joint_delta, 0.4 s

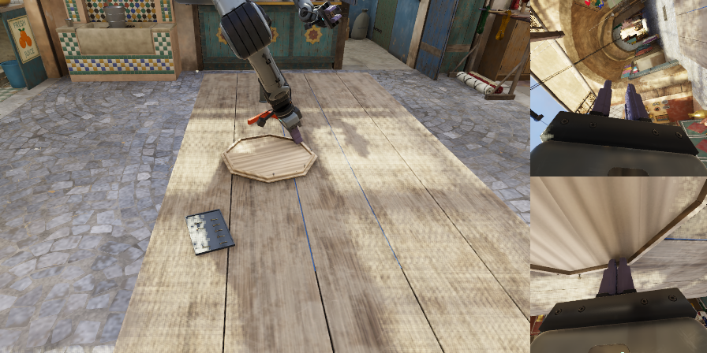R joints 51 49 -115 110 -5 -42 85, 332 -154 34, 37 25 -89, -49 87 4, 6. L joints 74 70 -121 111 40 46 128, 426 166 411, 20 -96 21, 61 -4 -79, 27. Torso joints 534. Base. Camera 389 -1292 595, -13 83 -54, 99 16 1

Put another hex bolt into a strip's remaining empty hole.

R495495500490506505496514 B500500500
